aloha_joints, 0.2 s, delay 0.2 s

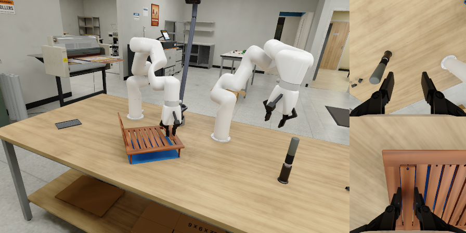R joints 76 20 -22 111 9 47 6, 373 114 128, 4 4 -100, 68 -73 0, 24. L joints 35 -36 -62 116 -26 89 -45, 339 599 298, -5 -12 -99, -43 -89 13, 56. Camera 1315 540 646, -85 -37 -38, -42 91 5
[0.604, -0.623, -1.087, 2.021, -0.451, 1.547, -0.778, 0.63, 1.324, 0.341, -0.390, 1.945, 0.152, 0.827, 0.105, 0.27]

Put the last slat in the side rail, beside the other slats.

[0.668, -0.612, -1.254, 1.933, -0.566, 1.469, -0.953, 0.63, 1.323, 0.341, -0.390, 1.944, 0.152, 0.828, 0.105, 0.21]
